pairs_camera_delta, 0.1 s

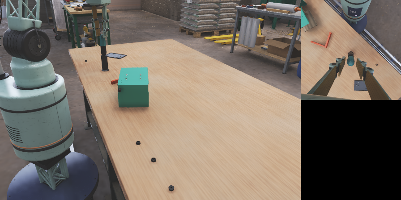R -296 -406 1418, 0 89 46, -85 -25 47, 48. Base. Camera 538, 0 -89 -46

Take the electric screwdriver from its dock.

position x=+0 y=+25 z=+13 rotation rx=+0.2 ry=+1.4 rz=+0.6 | base forward=+0 left=+0 turn_left=+0.0
